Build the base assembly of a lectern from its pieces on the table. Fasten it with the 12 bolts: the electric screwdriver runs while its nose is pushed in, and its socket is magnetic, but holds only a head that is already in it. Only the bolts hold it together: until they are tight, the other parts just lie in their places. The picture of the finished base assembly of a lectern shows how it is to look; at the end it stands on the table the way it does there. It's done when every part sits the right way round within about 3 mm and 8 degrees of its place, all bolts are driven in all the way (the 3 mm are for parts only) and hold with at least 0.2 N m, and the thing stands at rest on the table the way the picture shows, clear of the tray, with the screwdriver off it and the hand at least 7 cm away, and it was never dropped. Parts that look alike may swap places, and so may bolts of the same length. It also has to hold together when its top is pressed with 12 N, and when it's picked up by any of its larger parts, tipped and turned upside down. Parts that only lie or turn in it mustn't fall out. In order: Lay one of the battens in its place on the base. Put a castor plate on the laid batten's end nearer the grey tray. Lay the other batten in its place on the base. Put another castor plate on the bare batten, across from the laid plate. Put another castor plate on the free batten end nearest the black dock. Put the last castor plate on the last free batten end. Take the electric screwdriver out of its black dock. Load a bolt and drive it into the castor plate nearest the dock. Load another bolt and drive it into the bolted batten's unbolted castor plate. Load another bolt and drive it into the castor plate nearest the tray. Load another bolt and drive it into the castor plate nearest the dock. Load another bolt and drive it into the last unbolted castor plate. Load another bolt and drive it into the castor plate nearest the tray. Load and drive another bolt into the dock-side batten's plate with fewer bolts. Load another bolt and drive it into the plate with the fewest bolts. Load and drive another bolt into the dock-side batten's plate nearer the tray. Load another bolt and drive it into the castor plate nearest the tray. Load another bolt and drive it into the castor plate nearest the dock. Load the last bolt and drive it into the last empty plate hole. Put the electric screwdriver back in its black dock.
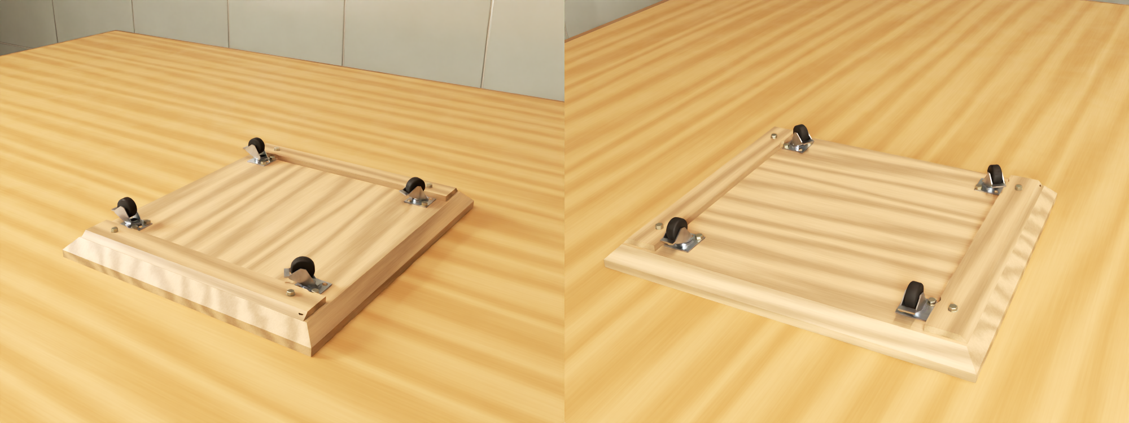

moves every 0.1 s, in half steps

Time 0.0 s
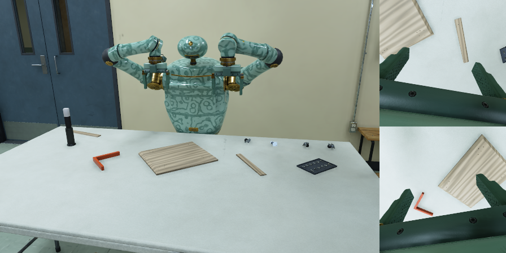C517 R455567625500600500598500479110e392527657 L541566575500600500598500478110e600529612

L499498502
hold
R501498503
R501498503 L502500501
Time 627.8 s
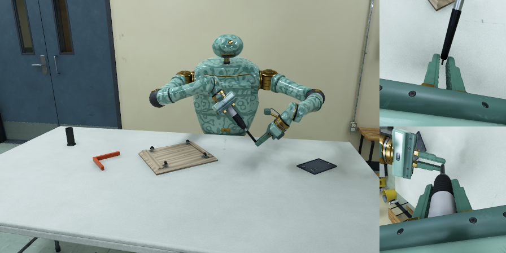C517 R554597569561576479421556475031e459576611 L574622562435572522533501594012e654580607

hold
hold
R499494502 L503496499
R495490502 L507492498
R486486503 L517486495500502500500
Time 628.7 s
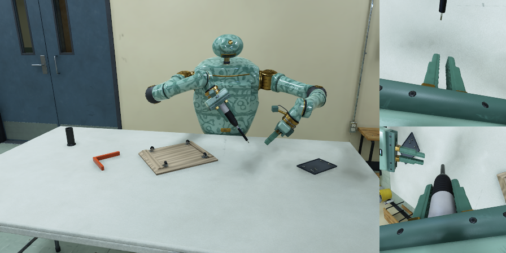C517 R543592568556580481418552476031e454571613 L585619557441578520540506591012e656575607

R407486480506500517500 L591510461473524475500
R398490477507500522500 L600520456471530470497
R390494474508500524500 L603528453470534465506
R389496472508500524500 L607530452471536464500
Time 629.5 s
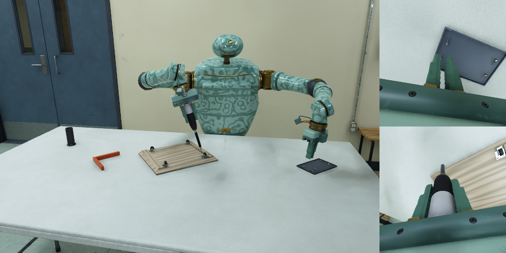C517 R500591556528595491405526480031e445555619 L626630540488599504579507560008e655567606

R381498469507500526500 L555538473489520479500
R384500472507500526500 L536532483493514485500
R393504473506500524500 L519524494495508492500
R408510477506500519500 L509516499
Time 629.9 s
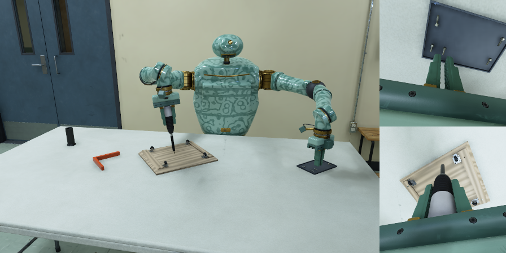C517 R474592548509600497402509481031e447549619 L635637536499600500586501551008e653569605

R426518481506500517500 L502508501
R447522487503500514500 L499502502
R465526491501500509500
R480524497500500504500
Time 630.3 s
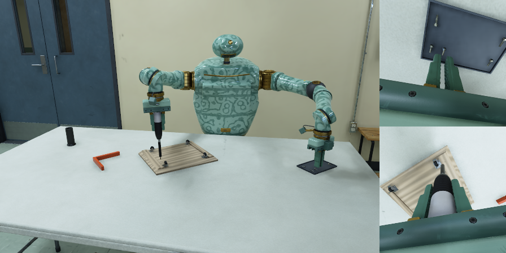C517 R464598545502600500402502481031e449550617 L635638536499600499586501551008e653570605

R494520500
R500514500
R502506501499500502500
hold
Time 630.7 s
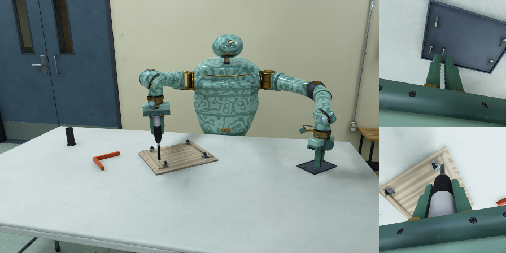C517 R464601545500600500402500481031e449551616 L635638536499600499586501551008e654570605

R499498502
R499498502
hold
hold
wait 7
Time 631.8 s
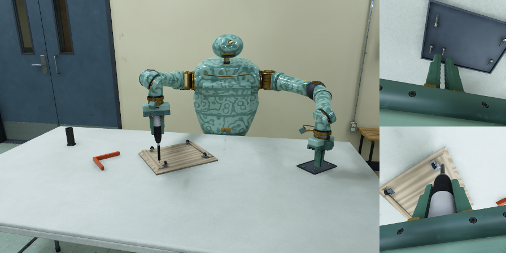C517 R463601545500600500402500481031e449552616 L635638536499600499586501551008e653569605

hold
hold
R499498502
R499502502
R499506502
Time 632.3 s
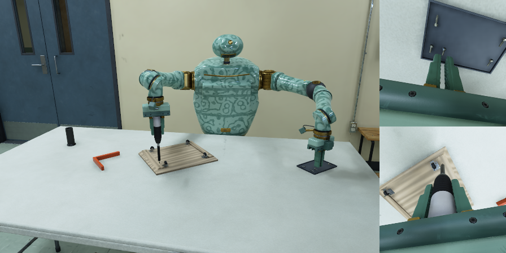C517 R463602545500600500402500481031e449552616 L635638536499600499586501551008e653569605

R501508503
R501506503
R499504502
R499502502
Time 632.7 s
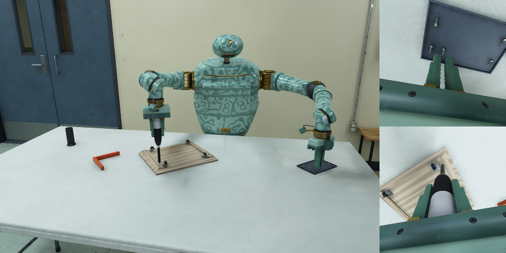C517 R463603545500600500402500481031e449553616 L635638536499600499586501551008e653569605

R499502502
hold
R499500502
R501500503
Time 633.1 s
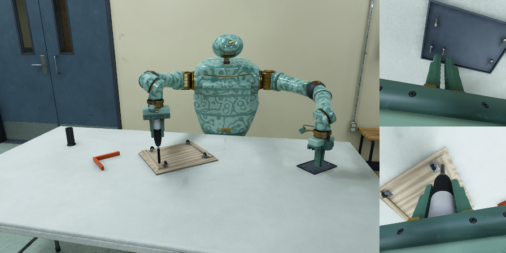C517 R463605545501600500402500481031e449553616 L635638536499600499586501551008e653569605

R501500503
R499500502
R499502502
hold
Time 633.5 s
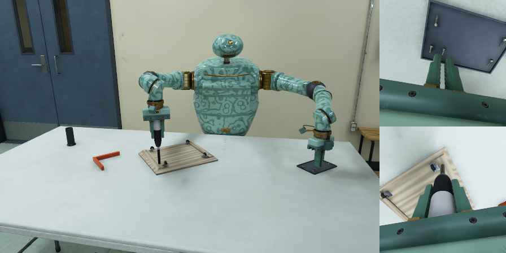C517 R463605545501600500402501481031e448554616 L635638536499600499586501551008e653569605

R501500503
R499500502
R499502502
R499504502
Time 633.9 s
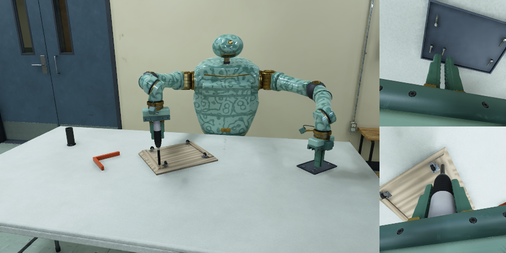C517 R463606545501600499402501481031e448554616 L635638536499600499586501551008e653569605

R499504502
R499496502
hold
hold
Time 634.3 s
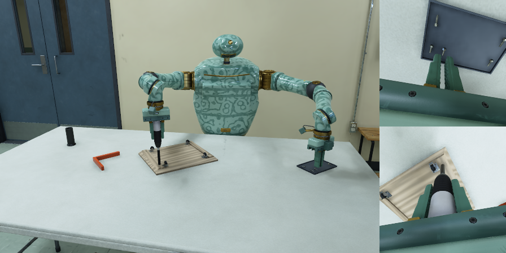C517 R463606545501600500402501481031e448554616 L635638536499600499586501551008e653570605

hold
hold
hold
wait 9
R501500503
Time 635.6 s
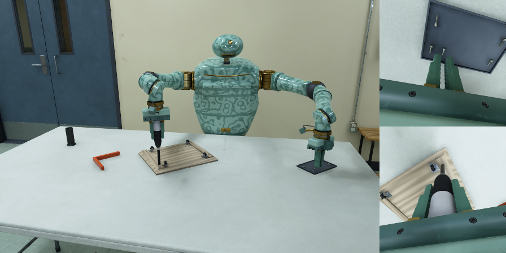C517 R463606545501600499402501481031e448554616 L635638536499600499586501551008e653569605

R501506503
R499512502
hold
hold
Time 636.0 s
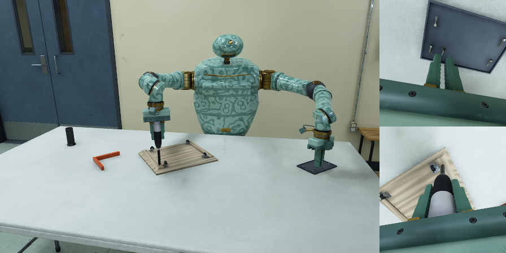C517 R463607545501600499402501481031e448555616 L635638536499600499586501551008e653569605

R499508502
hold
hold
hold
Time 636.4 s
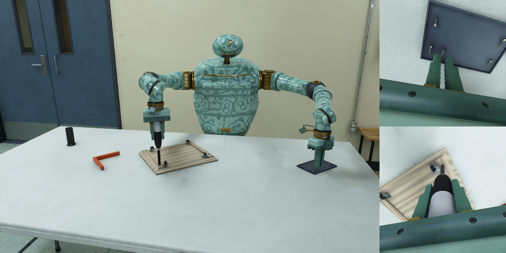C517 R463607545501600499402500481031e448555617 L635638536499600499586501551008e653570605

hold
hold
R499508502
L498502499500502500500
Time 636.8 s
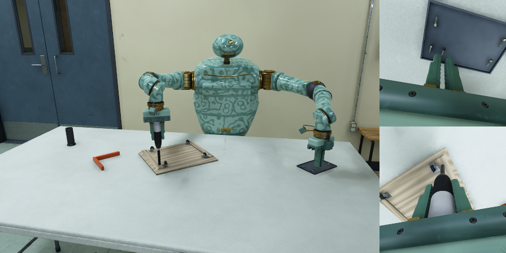C517 R463607545501600499402500481031e448555617 L635638536499600499586501551008e653570605

L497508501500504500500
R499510502 L497510501
L500510500
L500510500
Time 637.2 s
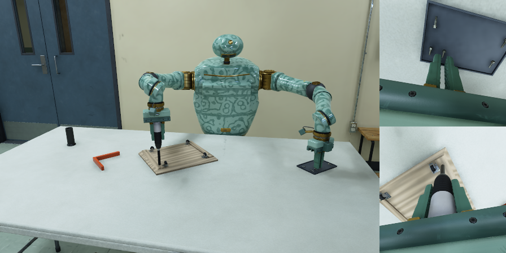C517 R463608545500600499402500481031e448555617 L635640536499600499587501549008e653571605

L500512500
L499510502
R499510502 L497508501
L500506500
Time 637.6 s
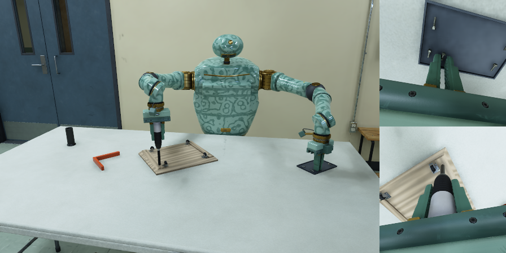C517 R463608545500600499402500481031e448555617 L635642536499600499587501549008e653572605

L500504500
L500504500
L498504499
R500510500 L500500500
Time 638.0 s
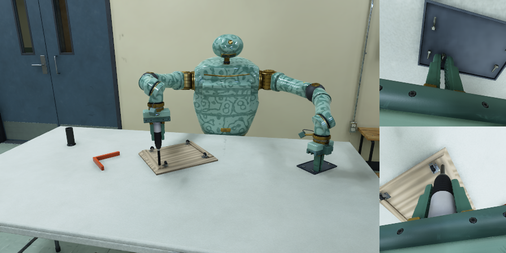C517 R463608545500600499402500481031e448555617 L635643536499600499587501549008e653572605

hold
hold
hold
R497508501
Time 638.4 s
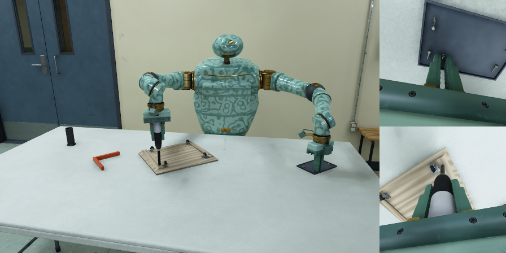C517 R463608545500600499402500481031e448556616 L635643536499600499587501549008e653572605

hold
hold
L498498499
R499510502
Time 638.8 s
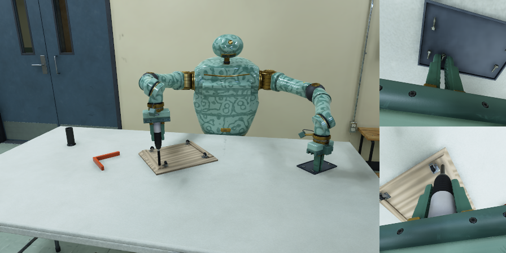C517 R463608545501600499402501481031e448556616 L635643536499600499587501549008e653572605

L498498499500500500491
hold
hold
R499510502502500501500
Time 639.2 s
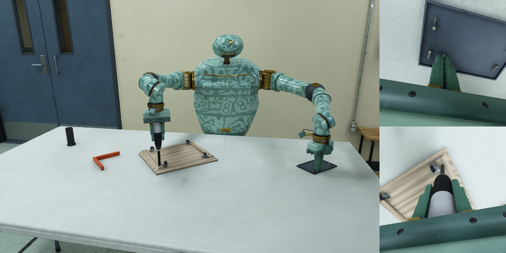C517 R463608545501600499402500481031e448556616 L634643536499600499587501549001e653572605

hold
hold
R499510502
hold
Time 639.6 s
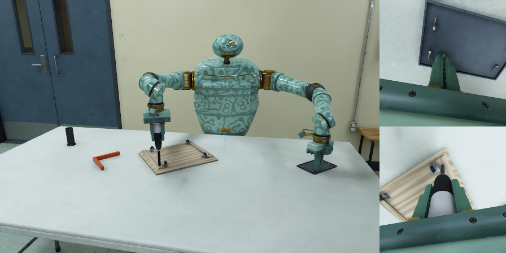C517 R463608545500600499402500481031e448556616 L634643536499600499587501549001e653572605

hold
R497510501
hold
hold
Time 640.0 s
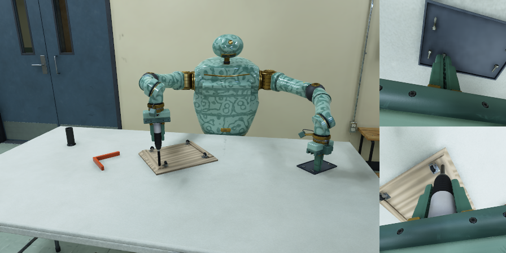C517 R463608545500600499402500481031e448556616 L634643536499600499587501549001e653572605

R499510502
hold
hold
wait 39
R499498502 L499498502
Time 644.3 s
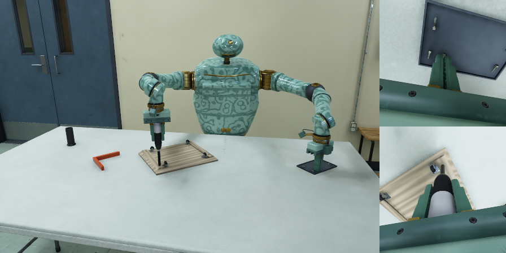C517 R463608545500600499402500481031e448556616 L634643536499600499587501549001e653572605

R500462500 L499492502
R504434501 L499484502
R512432507499500497500 L494472504499498502500
R524450511498500493500 L484464509500494506500
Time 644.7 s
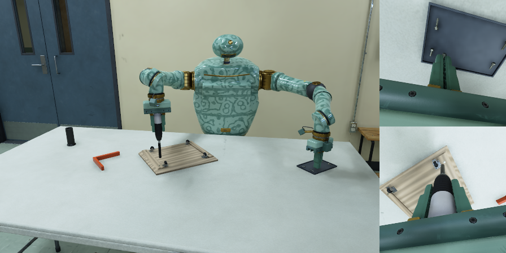C517 R465597546501600499402501481031e450550616 L633639536498600499586502550001e654570605

R540464513499500487500 L466456511500488511500
R559470520498500482500 L449452517501482515500
R579472527498500476500 L431456526501476522500
R596478534498500470500 L418464531501472526500
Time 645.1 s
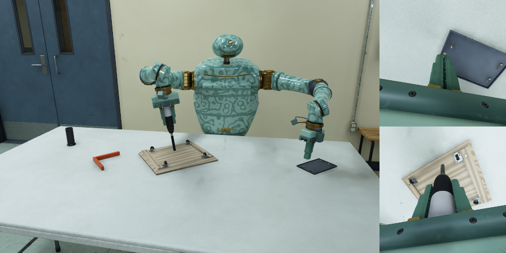C517 R479591550516599498403516481031e447549618 L621629540486599497577513563001e657567607

R606486535497500467500 L405474537506468530500
R610492537498500465500 L399482542510464531500
R614490538498500465500 L392490543512464532500
R614490538496500464500 L390494543515464533500
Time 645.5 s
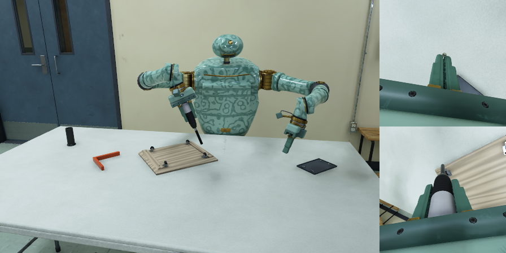C517 R503589558540592497410538481031e444555619 L599626548465594497554523581001e659571609

R613492535496500464500 L392494543519464535500
R609496534498500465500 L392490543524464534500
R598498528498500471500 L394486544529466532500
R584502520498500476500 L397486543529468530500
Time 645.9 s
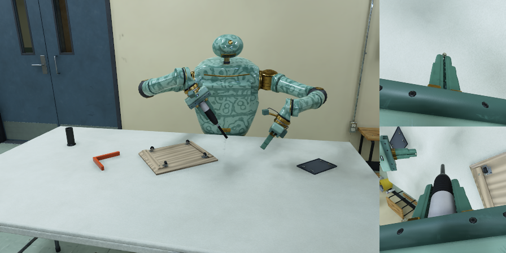C517 R524589565559581495420557480031e444565618 L576624557444583501526516595001e657578609

R565504514498500482500 L407488538526472527500
R545506510498500489500 L422488531524476522500
R525506507 L442488523519482518500
R511506504 L461490518515488512500
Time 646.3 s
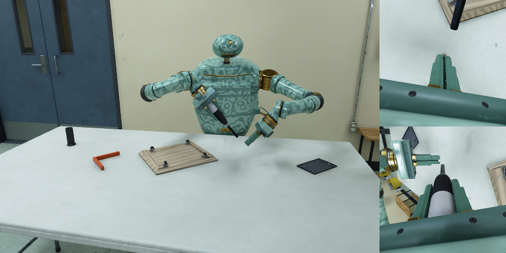C517 R533590567564576494424562480031e447570617 L561621562432573504509503600001e653584607

R504502501501500498500 L479496511
L490498505503498503500
R499498502
hold
hold
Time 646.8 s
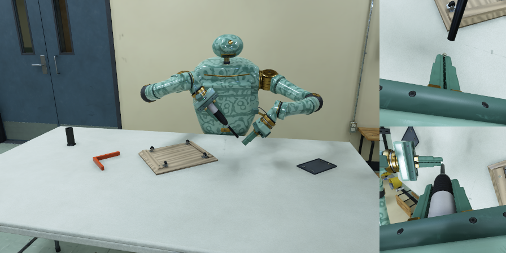C517 R533591567565576495425563480031e447571617 L559621563430572504507501600001e652585607

hold
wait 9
R503498499
R507500498
R510502497
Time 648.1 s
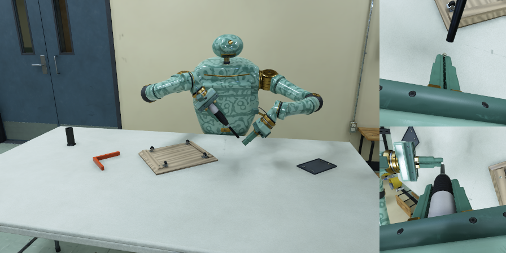C517 R534591566565576495425563480031e448571616 L559621563430572504507501600001e652585607

R507504498
R504504500
R504506500
R506506500
